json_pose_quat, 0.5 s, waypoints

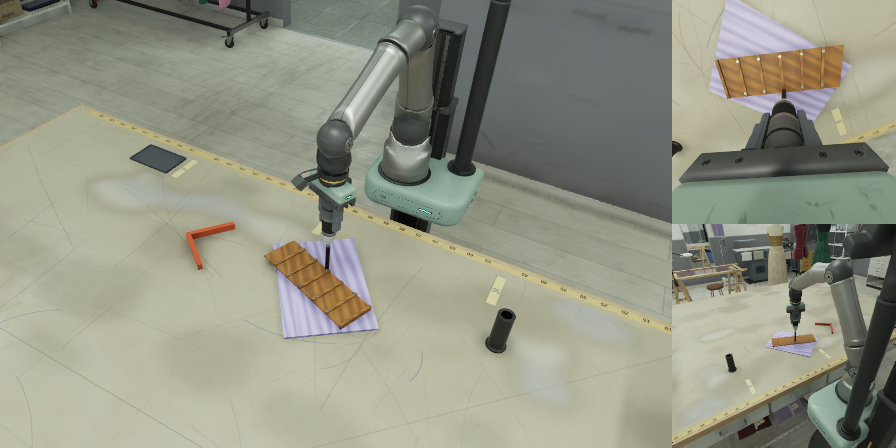R 537 -3 184, 0 0 -100, -38 -92 0, 36. Base. Camera 1444 443 1030, -69 -33 -65, -47 88 5
{"arm": {"position": [0.537, -0.003, 0.184], "rotation": [0.001, 0.981, -0.194, 0.000], "gripper": 0.036}, "base": [0.000, 0.000, 0.000]}

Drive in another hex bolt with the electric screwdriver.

{"arm": {"position": [0.538, -0.003, 0.181], "rotation": [0.003, 0.981, -0.194, 0.000], "gripper": 0.000}}
